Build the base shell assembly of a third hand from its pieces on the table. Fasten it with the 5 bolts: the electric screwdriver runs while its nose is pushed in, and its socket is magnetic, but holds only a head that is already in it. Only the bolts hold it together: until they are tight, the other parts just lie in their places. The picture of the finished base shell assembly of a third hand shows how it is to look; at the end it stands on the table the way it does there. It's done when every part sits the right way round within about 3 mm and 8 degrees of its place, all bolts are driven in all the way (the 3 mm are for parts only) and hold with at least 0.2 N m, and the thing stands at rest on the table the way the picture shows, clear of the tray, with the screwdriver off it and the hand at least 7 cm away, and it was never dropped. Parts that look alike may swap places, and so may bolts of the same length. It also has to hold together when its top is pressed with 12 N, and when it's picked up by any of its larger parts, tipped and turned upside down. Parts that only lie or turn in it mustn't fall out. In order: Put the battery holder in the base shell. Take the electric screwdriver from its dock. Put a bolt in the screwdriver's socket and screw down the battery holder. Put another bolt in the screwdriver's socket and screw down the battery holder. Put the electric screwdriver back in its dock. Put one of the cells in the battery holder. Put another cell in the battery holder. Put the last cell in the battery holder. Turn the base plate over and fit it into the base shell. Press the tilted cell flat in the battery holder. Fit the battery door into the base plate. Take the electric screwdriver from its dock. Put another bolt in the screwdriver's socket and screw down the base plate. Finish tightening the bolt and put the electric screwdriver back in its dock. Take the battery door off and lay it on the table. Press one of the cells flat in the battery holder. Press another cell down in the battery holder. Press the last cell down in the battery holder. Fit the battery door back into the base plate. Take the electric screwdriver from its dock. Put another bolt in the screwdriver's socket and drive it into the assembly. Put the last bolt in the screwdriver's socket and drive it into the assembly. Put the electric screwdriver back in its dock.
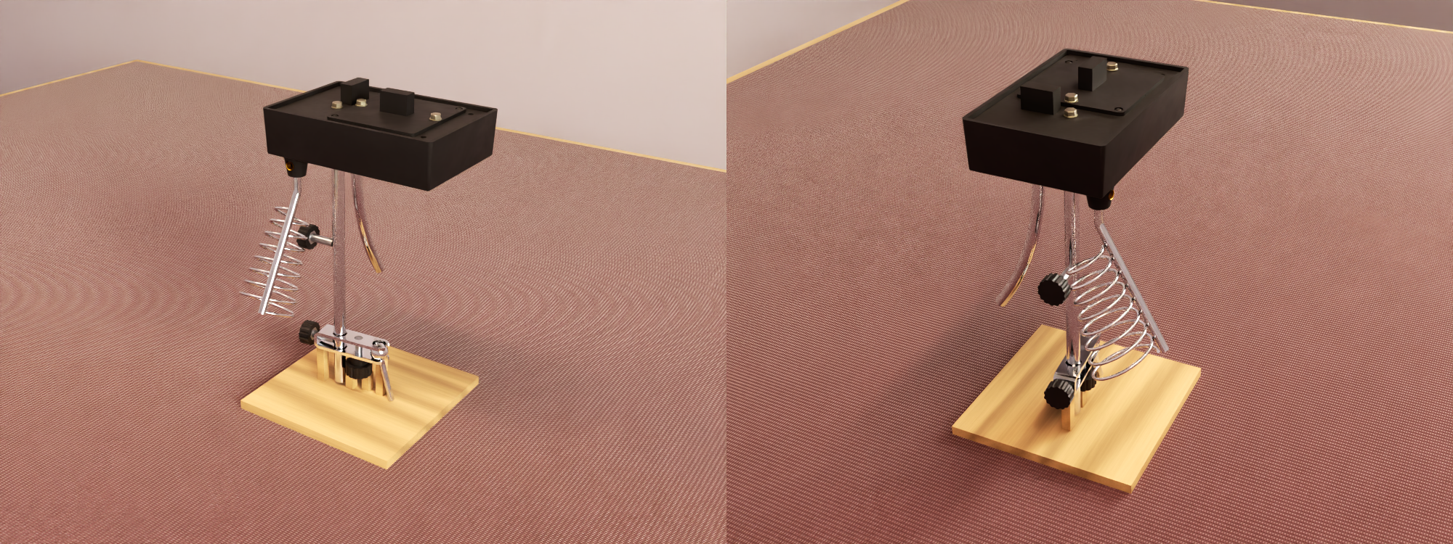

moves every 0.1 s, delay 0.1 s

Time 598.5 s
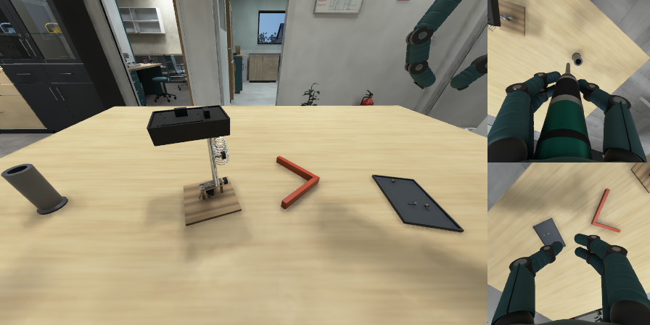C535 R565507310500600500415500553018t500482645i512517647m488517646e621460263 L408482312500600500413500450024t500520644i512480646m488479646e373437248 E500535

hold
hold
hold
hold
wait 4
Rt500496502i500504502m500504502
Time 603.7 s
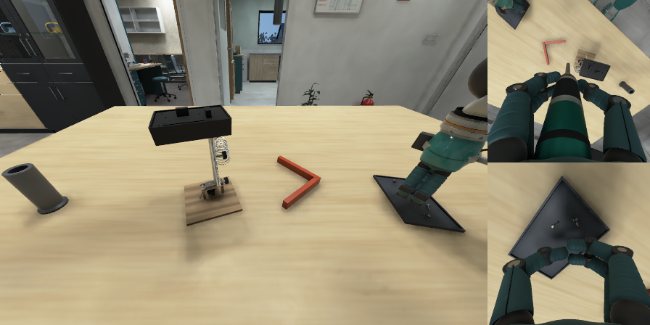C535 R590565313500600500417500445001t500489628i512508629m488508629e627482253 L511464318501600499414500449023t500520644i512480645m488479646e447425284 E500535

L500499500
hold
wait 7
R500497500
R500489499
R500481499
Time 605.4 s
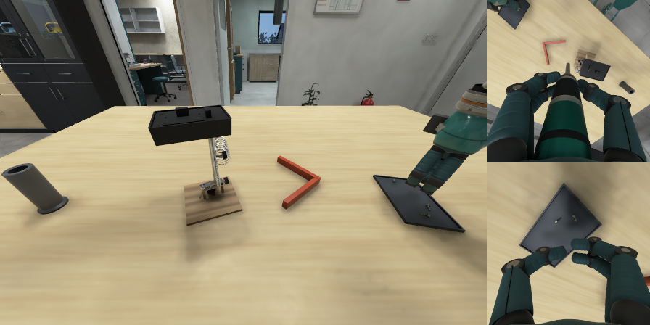C535 R591557313500600500417500445006t500488629i512511631m488511630e629477252 L511464318501600499414500449023t500520644i512480645m488479646e447425284 E500535

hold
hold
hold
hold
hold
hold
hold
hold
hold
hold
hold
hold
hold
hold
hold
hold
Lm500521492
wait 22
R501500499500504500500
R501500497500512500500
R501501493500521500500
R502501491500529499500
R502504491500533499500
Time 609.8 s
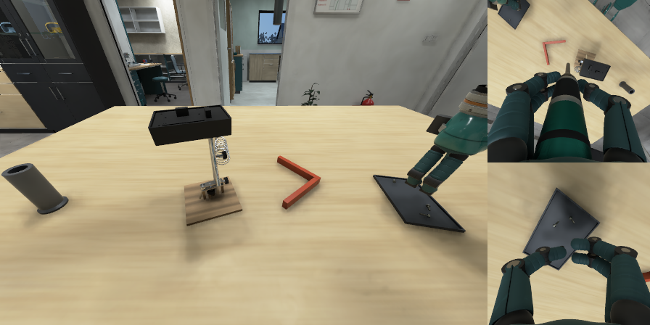C535 R591557312500600500410500456006t500488629i512511631m488511630e630477251 L511464318501600499414500449023t500520644i512480645m488479646e447425284 E500535

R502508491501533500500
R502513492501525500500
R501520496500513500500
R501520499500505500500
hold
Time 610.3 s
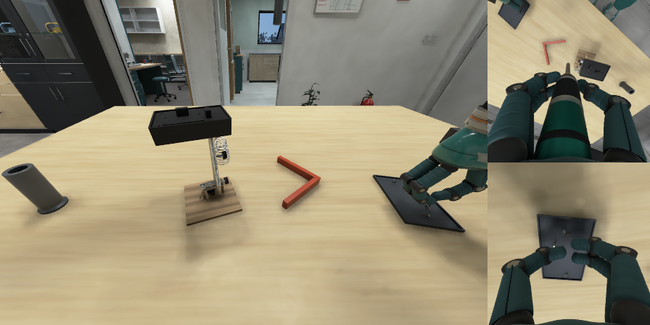C535 R592563307501600500400501508006t500488629i512511631m488511630e631480248 L511464318501600499414500449023t500520644i512480645m488479646e447425284 E500535

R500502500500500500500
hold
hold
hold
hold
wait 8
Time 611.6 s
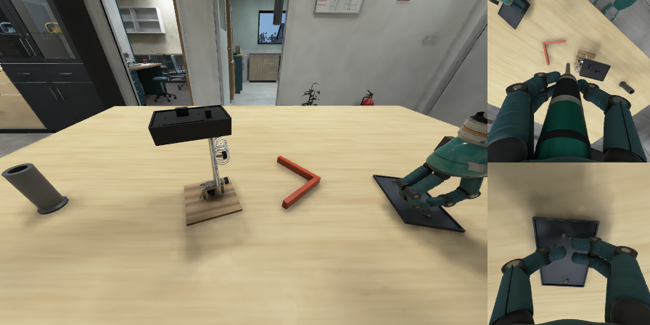C535 R592565307501600500400501509006t500488629i512511631m488511630e630481248 L511464318501600499414500449023t500520644i512480645m488479646e447425284 E500535

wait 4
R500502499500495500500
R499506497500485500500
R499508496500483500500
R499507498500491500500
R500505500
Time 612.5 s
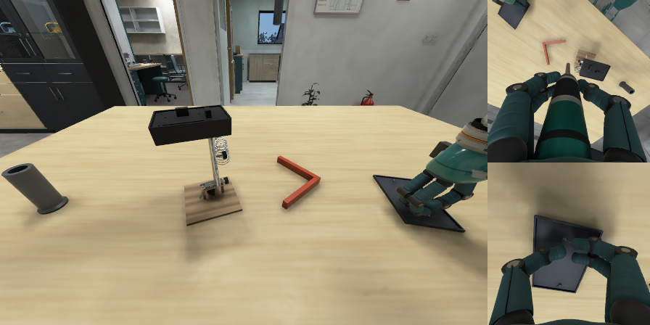C535 R592568306501600500400501491006t500488629i512511631m488511630e630482248 L511464318501600499414500449023t500520644i512480645m488479646e447425284 E500535

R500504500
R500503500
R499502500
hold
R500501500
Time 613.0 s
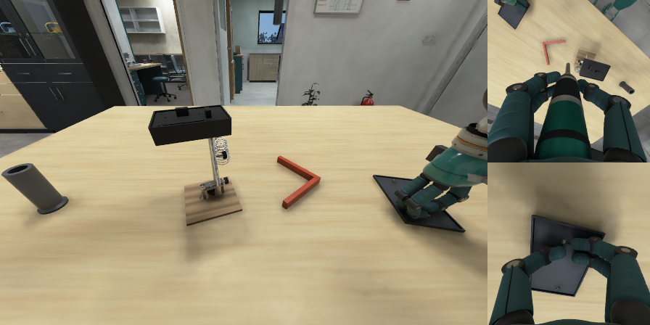C535 R592569306501600500400501491006t500488629i512511631m488511630e630483248 L511464318501600499414500449023t500520644i512480645m488479646e447425284 E500535

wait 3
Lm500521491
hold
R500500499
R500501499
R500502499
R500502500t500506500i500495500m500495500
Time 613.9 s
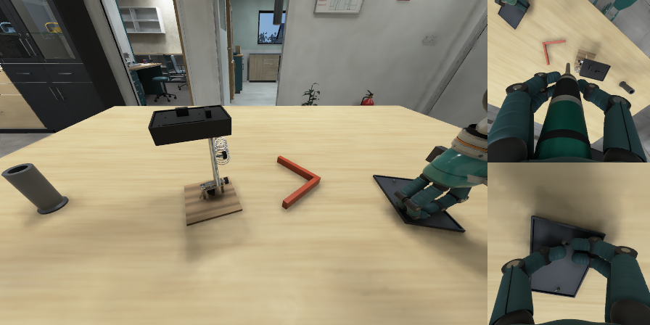C535 R592570306501600500400501491006t500488629i512511631m488511630e630484248 L511464318501600499414500449023t500520644i512480645m488479646e447425284 E500535

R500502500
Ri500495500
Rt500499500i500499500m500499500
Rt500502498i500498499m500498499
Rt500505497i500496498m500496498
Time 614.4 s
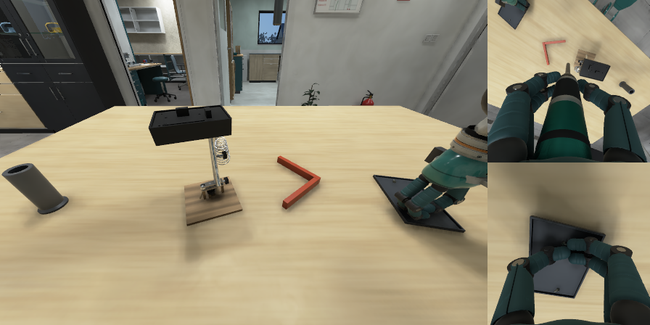C535 R592570306500600500400500491000t500494629i512506630m488506630e630484248 L511465318501600499414500449023t500520644i512480645m488479646e447425284 E500535

Rt500507496i500495497m500495497
Rt500505497i500496498m500496498
Rt500502499i500498500m500499500
R500502500t500501500i500499501m500500501
hold
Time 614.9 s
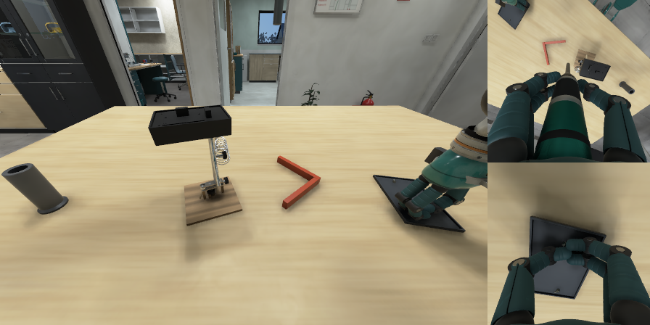C535 R592571306501600500400501491000t500495628i512505629m488504629e630484248 L511464318501600499414500449023t500520644i512480645m488479646e447425284 E500535

R500501499i500499500
hold
hold
hold
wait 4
Re499515493
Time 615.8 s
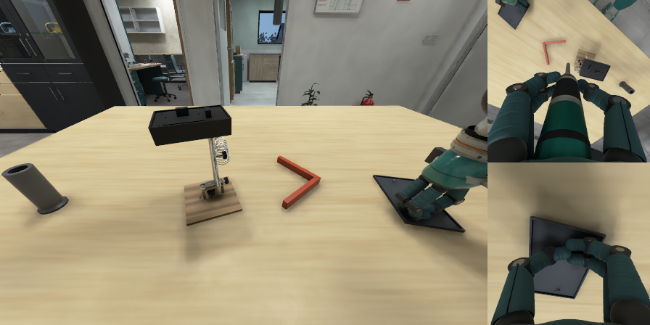C535 R592570306501600500400501491000t500495628i512505629m488504629e630484248 L511464318501600499414500449023t500520644i512480645m488479646e447425284 E500535

hold
R501498500
R501493500
R500489501
R500489501
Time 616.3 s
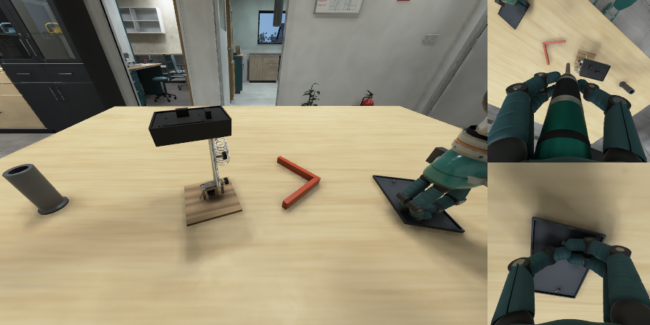C535 R592570306501600500400501491000t500495628i512505630m488504630e630487246 L511465318501600499414500449023t500520644i512480645m488479646e447425284 E500535

R500493500m500499499
hold
hold
hold
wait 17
R496496501498504503500
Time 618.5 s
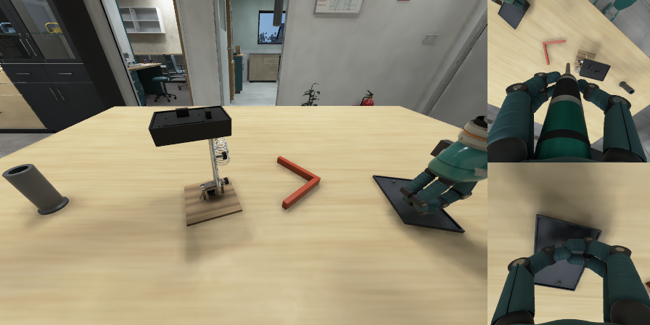C535 R592567306501600500400501491000t500495628i512505630m488504630e630485246 L511465318501600499414500449023t500520644i512480645m488479646e447425284 E500535

R489492503496511507500
R482486504494518511500
R477482505493524514500
R474481505492526515500
R472482504491527516500
